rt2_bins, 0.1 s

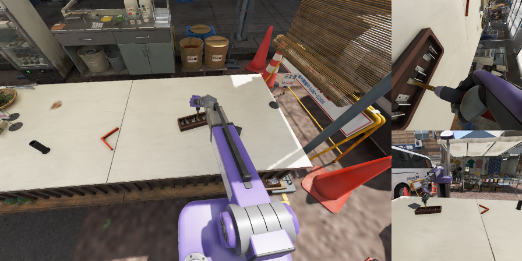R 794 82 904, 66 -29 -69, 30 95 -12, 3, tips 12 37 119, 22 60 122, 4 51 120, -12 55 120, -27 56 107. Base. Head -5 54. Camera 29 165 1653, 59 -5 -81, -9 -100 0

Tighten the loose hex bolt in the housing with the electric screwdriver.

0 128 128 128 128 128 128 255 128 128 128 128 128 128 128 128 128 128 128 128 128 128 128 128 128 128 128 128
